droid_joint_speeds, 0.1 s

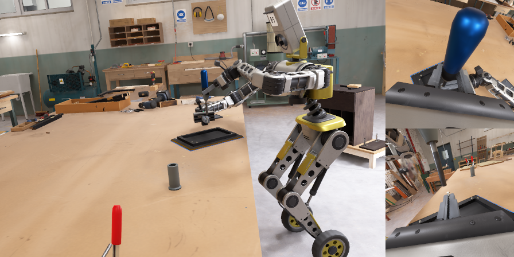R joints 48 32 -56 72 -33 55 -93, 528 -29 99, 9 100 0, 100 -9 0, 2. L joints 92 25 -79 111 -136 72 65, 525 -25 251, 77 -36 -52, -43 -90 0, 34. Torso joints 299. Base. Camera 937 1622 521, -19 -95 -26, -97 22 -8

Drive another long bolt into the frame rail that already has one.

[0.00, 0.00, 0.00, 0.00, 0.00, 0.00, 0.00, 0.96, -0.10, 0.06, -0.04, 0.01, -0.10, -0.08, 0.00, 0.78, 0.000, 0.000, 0.000, 0.00]
